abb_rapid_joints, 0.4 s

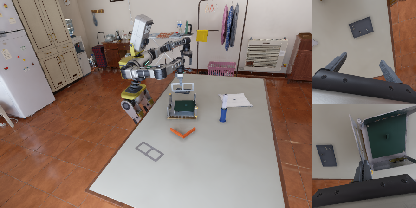R joints 96 10 -93 93 -85 88 -112, 404 26 194, 0 0 -100, 24 -97 0, 1. L joints 89 76 -70 112 -82 108 -83, 366 360 273, -1 0 -100, -87 50 0, 97. Torso joints 388. Base. Camera 818 -1332 873, -38 77 -52, 92 39 -9
T_ROB_R: MoveAbsJ [95.8,10.3,-92.8,92.7,-84.7,88.0,-111.8], vmax, fine, tool0;
T_ROB_R: g_MoveTo 1.1;
T_ROB_L: MoveAbsJ [89.4,76.5,-69.6,111.9,-82.4,108.2,-83.4], vmax, fine, tool0;
T_ROB_L: g_MoveTo 97.4;
Set_torso [388.4];
Set_base [0.0,0.0,0.0];

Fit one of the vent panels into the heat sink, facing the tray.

T_ROB_R: MoveAbsJ [92.5,9.7,-97.1,92.5,-88.0,83.3,-111.4], vmax, fine, tool0;
T_ROB_R: g_MoveTo 0.4;
T_ROB_L: MoveAbsJ [89.5,76.4,-69.5,111.9,-82.5,108.5,-83.3], vmax, fine, tool0;
Set_torso [387.5];
